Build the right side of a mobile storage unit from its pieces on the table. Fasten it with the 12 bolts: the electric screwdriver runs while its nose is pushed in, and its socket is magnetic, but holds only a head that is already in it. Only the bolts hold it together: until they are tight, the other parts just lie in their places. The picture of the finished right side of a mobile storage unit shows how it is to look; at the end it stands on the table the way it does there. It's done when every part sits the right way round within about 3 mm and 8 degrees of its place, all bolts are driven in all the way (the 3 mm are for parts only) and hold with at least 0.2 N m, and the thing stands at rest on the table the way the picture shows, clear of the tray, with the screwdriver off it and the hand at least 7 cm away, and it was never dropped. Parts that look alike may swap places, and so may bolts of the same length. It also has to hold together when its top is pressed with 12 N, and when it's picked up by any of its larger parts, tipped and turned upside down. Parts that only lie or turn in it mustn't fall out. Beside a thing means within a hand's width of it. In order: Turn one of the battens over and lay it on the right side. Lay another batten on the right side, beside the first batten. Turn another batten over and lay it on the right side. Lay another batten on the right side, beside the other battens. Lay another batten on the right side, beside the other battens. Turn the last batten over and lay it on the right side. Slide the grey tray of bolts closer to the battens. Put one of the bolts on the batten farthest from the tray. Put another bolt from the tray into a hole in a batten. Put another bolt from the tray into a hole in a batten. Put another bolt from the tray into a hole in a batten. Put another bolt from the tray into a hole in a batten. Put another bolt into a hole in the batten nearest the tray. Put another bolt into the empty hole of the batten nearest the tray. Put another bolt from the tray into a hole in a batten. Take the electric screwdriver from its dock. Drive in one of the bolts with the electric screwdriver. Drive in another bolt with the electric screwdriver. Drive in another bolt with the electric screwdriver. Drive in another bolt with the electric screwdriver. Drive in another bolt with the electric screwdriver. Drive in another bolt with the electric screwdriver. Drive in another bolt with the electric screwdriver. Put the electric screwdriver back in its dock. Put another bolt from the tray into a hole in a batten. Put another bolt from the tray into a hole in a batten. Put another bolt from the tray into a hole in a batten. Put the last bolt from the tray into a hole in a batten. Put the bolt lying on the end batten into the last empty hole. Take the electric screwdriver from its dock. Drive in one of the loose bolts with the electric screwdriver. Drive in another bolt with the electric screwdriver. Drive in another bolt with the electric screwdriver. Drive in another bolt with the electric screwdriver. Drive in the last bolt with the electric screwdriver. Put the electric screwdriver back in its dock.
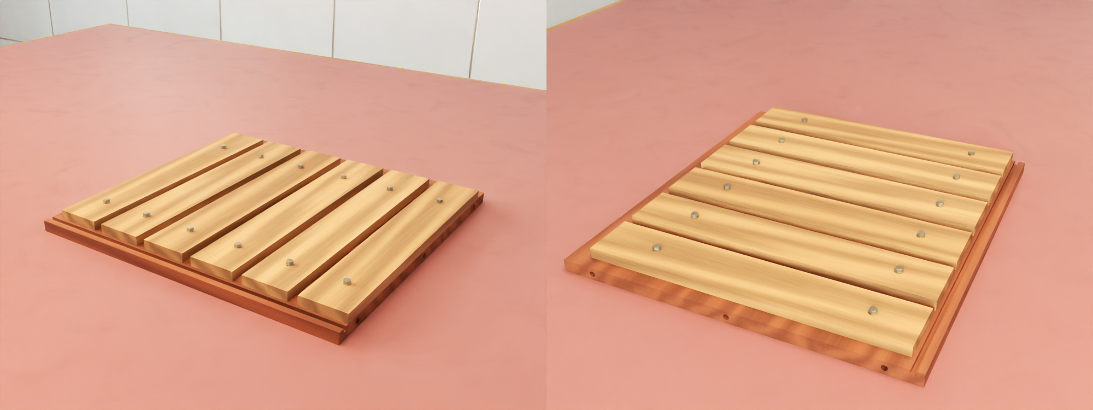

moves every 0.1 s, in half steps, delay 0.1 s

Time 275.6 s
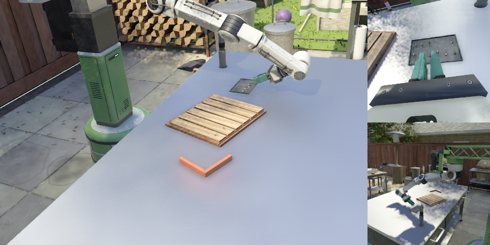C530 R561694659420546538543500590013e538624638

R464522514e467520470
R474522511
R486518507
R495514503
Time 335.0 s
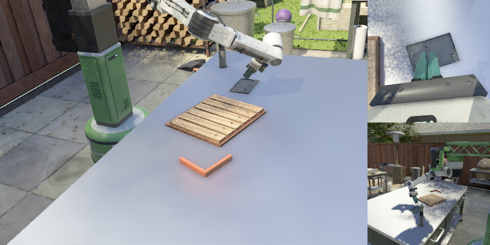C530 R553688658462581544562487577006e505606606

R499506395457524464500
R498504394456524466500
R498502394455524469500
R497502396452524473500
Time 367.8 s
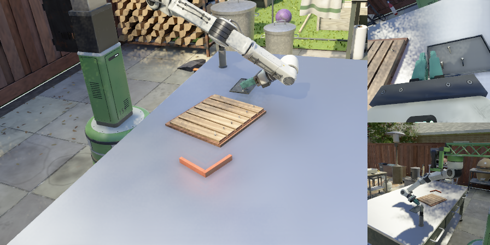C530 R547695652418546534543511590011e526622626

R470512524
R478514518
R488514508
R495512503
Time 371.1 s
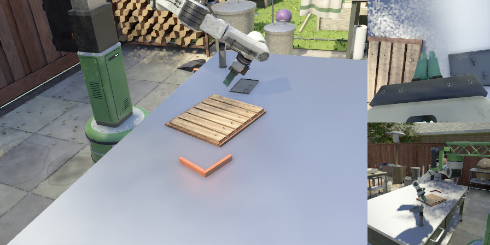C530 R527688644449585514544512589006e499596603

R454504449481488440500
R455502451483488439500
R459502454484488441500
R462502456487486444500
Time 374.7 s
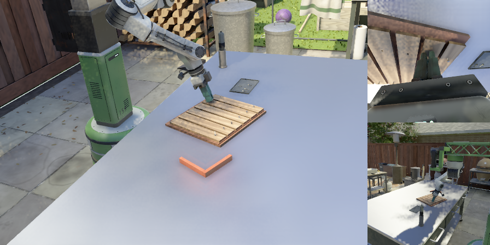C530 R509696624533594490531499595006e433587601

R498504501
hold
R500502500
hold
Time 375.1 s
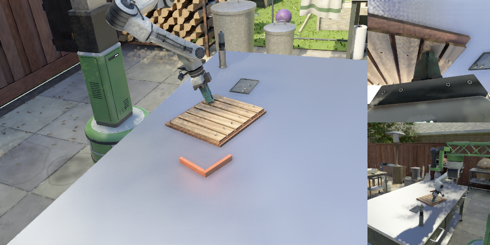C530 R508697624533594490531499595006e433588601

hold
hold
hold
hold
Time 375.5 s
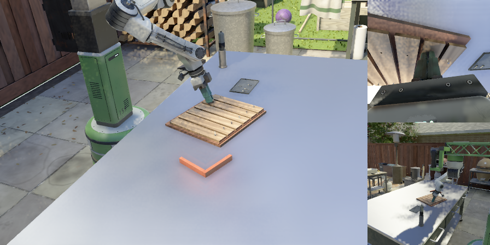C530 R509697624533594490531499595006e433588601

R500500500500500500507
hold
hold
hold
hold
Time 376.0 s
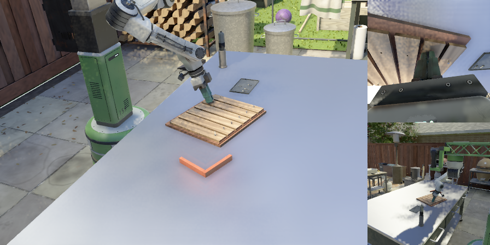C530 R509697624533594490531499595009e433588601

hold
hold
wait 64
R500492500
R500478500e493484504
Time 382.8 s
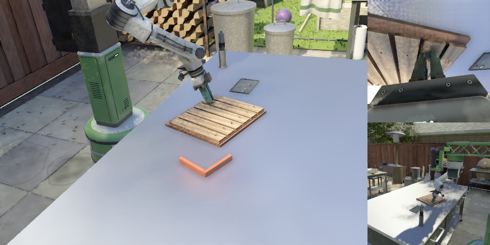C530 R509697624533594490531499595013e433588601

R500458500
R499436503
R501416502
R500406500e485412523
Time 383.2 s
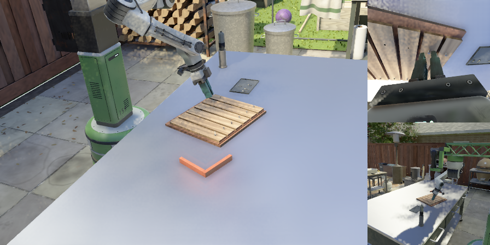C530 R509689624533594490531499595013e433580602

R500402500e458436532
R500400500e437462539
R500404500e441466539
R500412500e449474537
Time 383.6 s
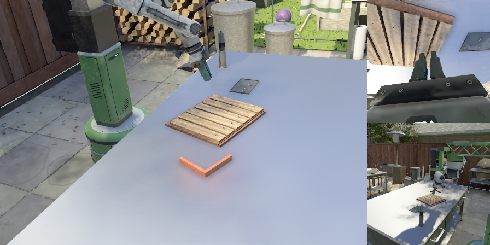C530 R509668624533594490531499595013e426566608

R500426500e453490531
R500440500e458508523
R500454500e470508515
R499470498
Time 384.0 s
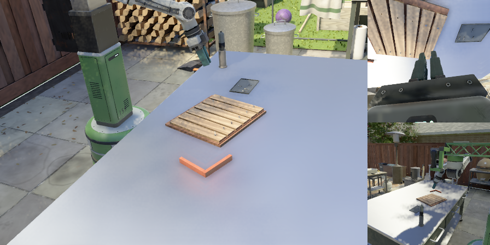C530 R509652625533594490531499595013e416563615

R499482498
hold
hold
hold
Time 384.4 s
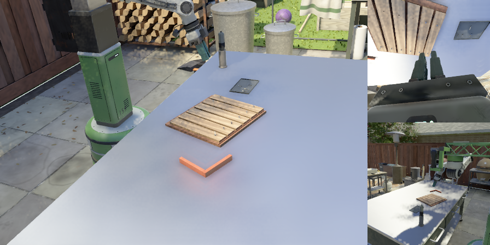C530 R508648624533594490531499595013e414562617

hold
B498500500
B489500500
B474500500
B462500500
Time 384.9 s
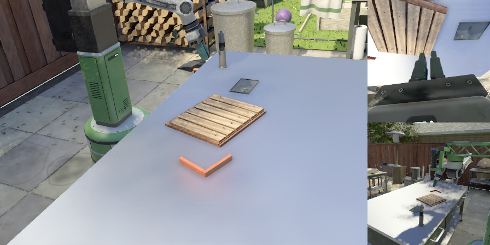C530 R507648625533594490531499595013e412562618

B458500500
B463501500
B475501500
hold
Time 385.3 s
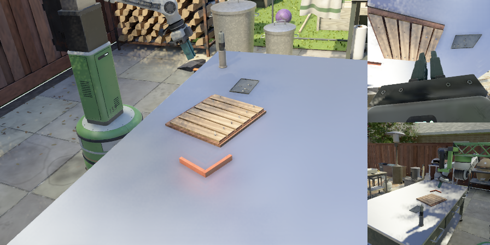C530 R492648633534594490531499595013e397562625

hold
hold
hold
hold
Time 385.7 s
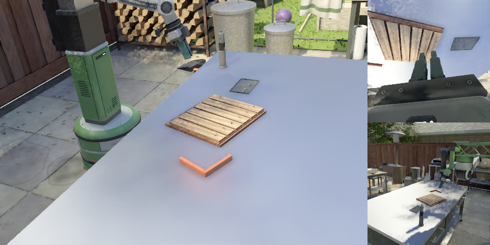C530 R490648634534594490531499595013e395562626

hold
hold
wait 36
R501500502
R505500515501496502500e504516491
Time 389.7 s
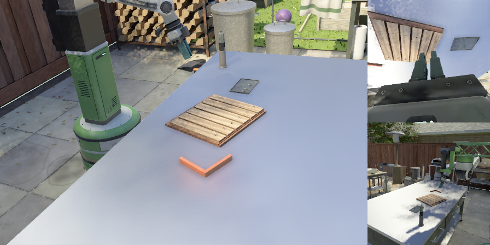C530 R490648634533594490531499595013e395562626

R512500532501492502500e514530479
R524500555500488504500
R534498575502484508540
R539500590503480510540
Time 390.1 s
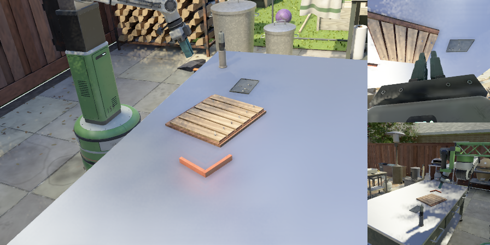C530 R492648641532594492526499596013e399565622

R540500596501476511540
R541502598500476509540
R542500600500476509540
R543500602501476511535
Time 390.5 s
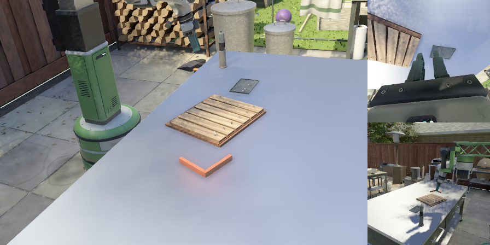C530 R501648660526596498511499599028e426563612

R541500603501476511500
R540500601500476509500
R542498600500476509500
R543498602500476509500
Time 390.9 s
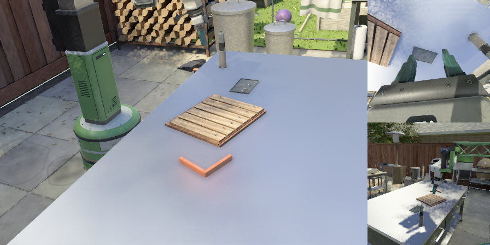C530 R509648681519598502494499600063e462563612

R543500602498476510500
R542500600498476510500
R541498598498476510500
R541498598497476508500
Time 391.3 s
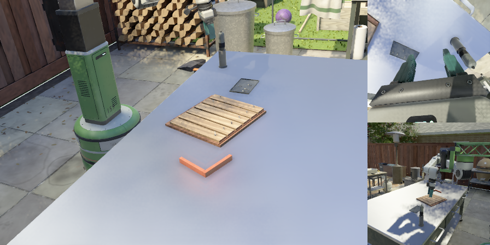C530 R518648702512599503476500597063e494564624

R541500598497476508500
R540500592497478508500
R537498582497480508500
R531500570498484505500
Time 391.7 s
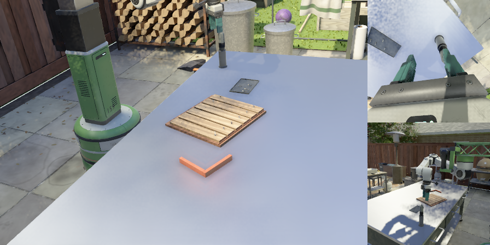C530 R527648722504600502460500592063e515567642

R522500556497488504500
R515502537498492501500
R510502524498494501500
R505508511
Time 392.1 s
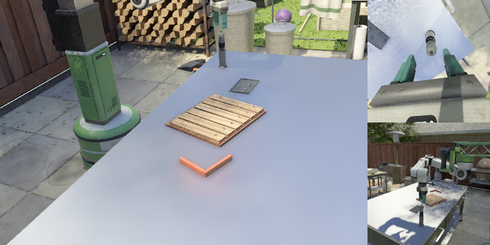C530 R532648735501600501452500588063e525570655

R500512504
hold
hold
R500500500
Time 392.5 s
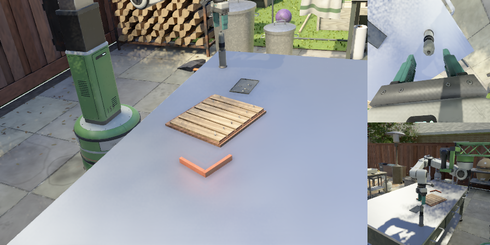C530 R532650736501600500451500587063e526571657

hold
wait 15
R500502500500506500500
R499506498500514500500
R499510498500526500500
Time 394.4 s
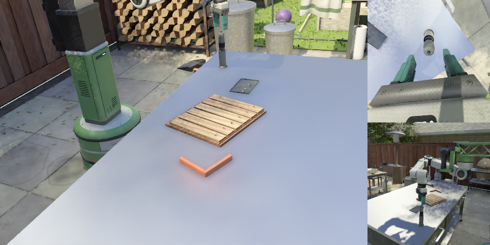C530 R533651736501600500453500588063e526571656

R497514499500536500500
R498518501500536500500
R498524501500528500500
R498542501502518499500
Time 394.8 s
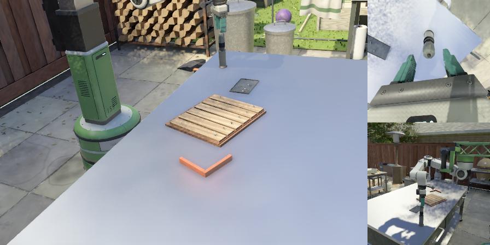C530 R532654736501600500475500597063e526572657

R500564500
R501572502
R501566502500500500500
R498552501
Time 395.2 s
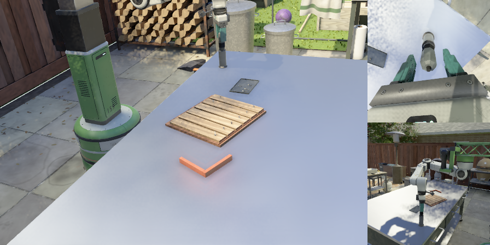C530 R532667736501600501480500598063e528579658

R497536499500500500460
R500520500500500500460
R500508500500500500460
R500500500
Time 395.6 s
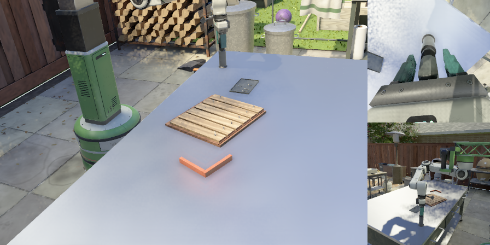C530 R532674736501600501481500598063e530585659

hold
R500498500500500500460
R500498500500500500460
R500498500500500500465
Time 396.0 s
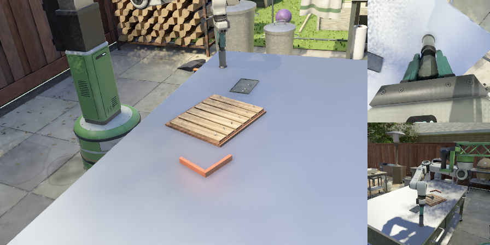C530 R532674736501600501481500598032e530585659

hold
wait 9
R498490501
R498474501
R499452498
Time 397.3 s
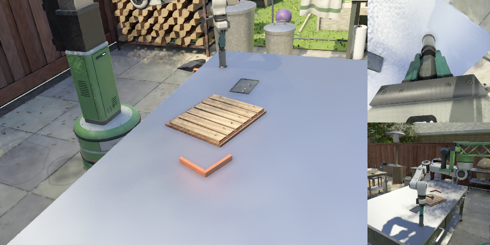C530 R532673736501600501480500598031e530584659

R499428498
R500418500
R500424500
R499440498
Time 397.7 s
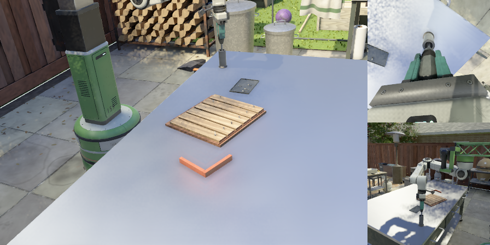C530 R532660736501600501481500598031e527576657

R499456494500502500500
R498468479500510500500
R493478452500522500500e468474458
R491484424500532500500
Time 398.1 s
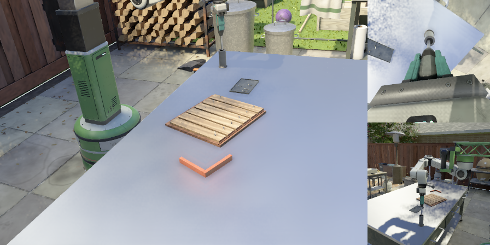C530 R532651734501600501483499599031e525570654

R490490404500540500500
R489494394500546500500
R487496390498548501500
R485496391498548501500
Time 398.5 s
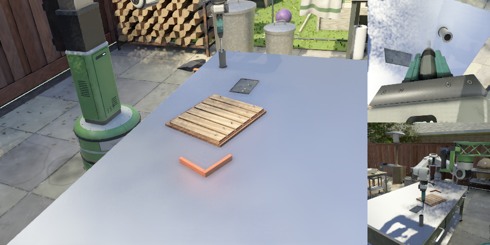C530 R530648712501600501515499599031e507565634

R486498393500548500500
R488498392500548500500
R487498390500548500500e395518434
R487498390500548500500
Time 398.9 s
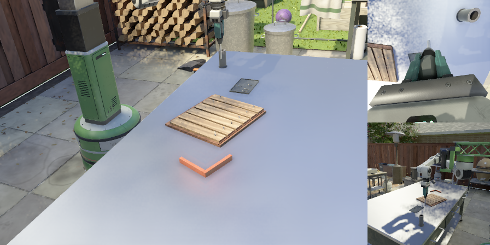C530 R527648693501600500545499590031e491564623

R485498391500548500500
R485498391498548501500
R486498388498548501500
R487500390500548500500
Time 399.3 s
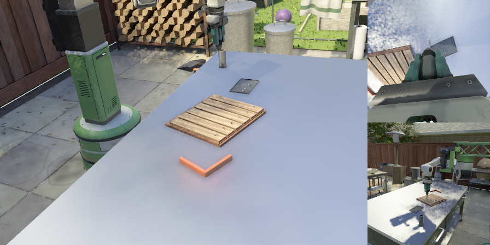C530 R524648669501600500573499569031e469566612

R487502390500548500500
R487506395500546500500
R490510400498542501500
R491516417498536501500
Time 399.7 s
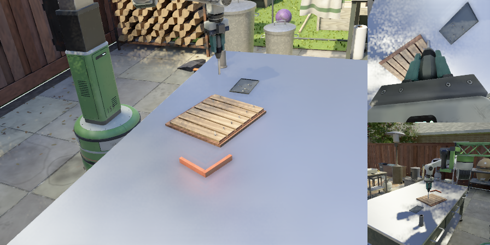C530 R522649646501600500592499540031e451567609

R493524438500528500500
R494528462499516498500
R499526485
R501516497
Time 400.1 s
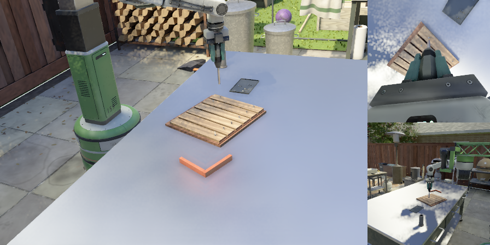C530 R520654632501600500598500520031e445570608

R501506502500500500500
hold
hold
hold
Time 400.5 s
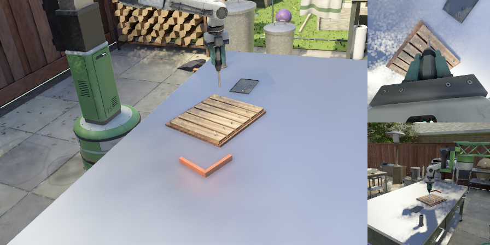C530 R520657632501600499598499520031e446571608

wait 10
R500506500
R500522500
R501536502
R501542502
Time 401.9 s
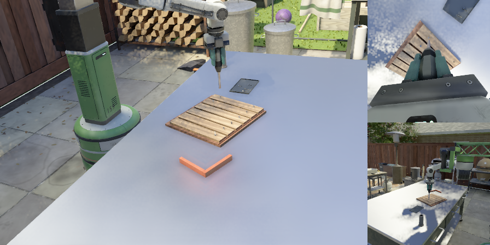C530 R520659632501600499598499520031e446573608

R500538500
R499528498
R500514500
hold
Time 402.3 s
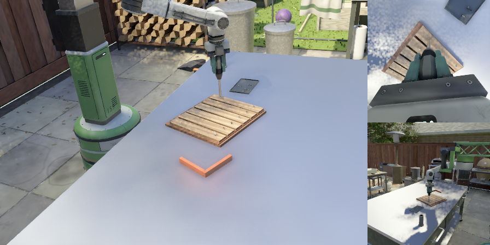C530 R520667632501600499598499520031e448578607

hold
hold
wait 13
R500498500501500502500
R500500500
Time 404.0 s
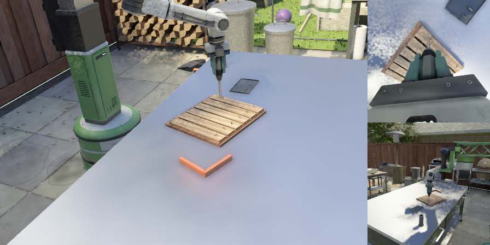C530 R520668632501600499598499520031e448578607

hold
R498502501
hold
hold
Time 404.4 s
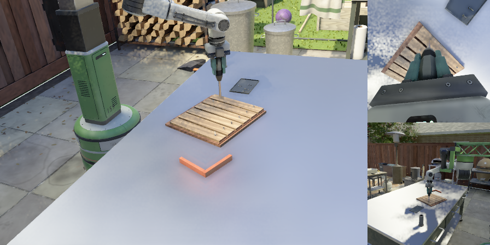C530 R520669632500600500598500520031e448579607

R500500500
R500502500
R500504500
R500506500
